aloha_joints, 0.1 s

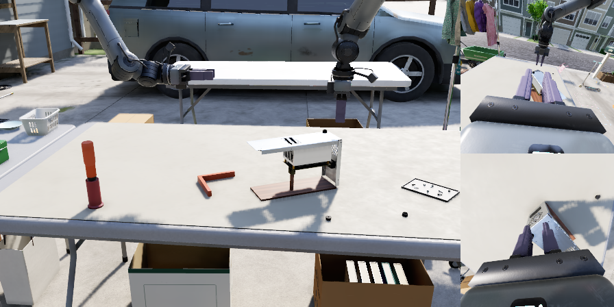R joints 62 29 -98 69 -60 -15 14, 489 -211 231, 0 0 -100, -92 -39 0, 24. L joints 26 60 -106 97 48 36 -132, 315 171 356, 50 -87 0, -87 -50 0, 24. Torso joints 730. Base. Camera -823 -770 642, 74 57 -36, 60 -80 -2
[0.453, 1.053, -1.846, 1.687, 0.833, 0.620, -2.304, 0.26, 1.073, 0.504, -1.718, 1.200, -1.043, -0.263, 0.252, 0.25, 0.730, 0.000, 0.000, 0.000]

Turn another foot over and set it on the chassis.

[0.451, 1.051, -1.845, 1.685, 0.834, 0.621, -2.304, 0.26, 1.084, 0.631, -1.691, 1.292, -1.062, -0.262, 0.308, 0.25, 0.731, 0.000, 0.000, 0.000]
